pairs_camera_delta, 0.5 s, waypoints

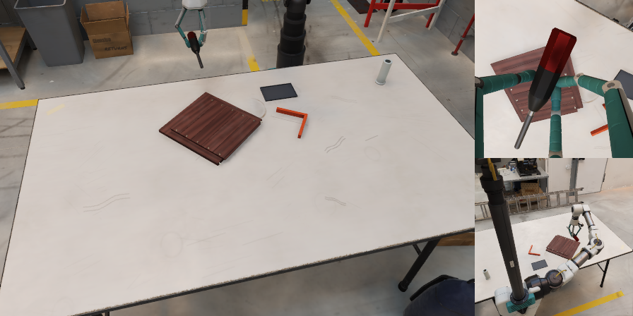R -144 -426 1344, 1 68 73, 99 -10 8, 19, tips 0 -35 199, 9 3 196, 0 4 198. Base. Camera 1783, 1 -66 -76

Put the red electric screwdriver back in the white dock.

position x=+19 y=-11 z=-7 rotation rx=-0.4 ry=-1.0 rz=+0.6 grip=-1 thumb thumb_x=+0 thumb_y=+37 thumb_z=-12 index index_x=-12 index_y=-20 index_z=-8 middle middle_x=+9 middle_y=-29 middle_z=-11 | base forward=+0 left=+6 turn_left=+0.0
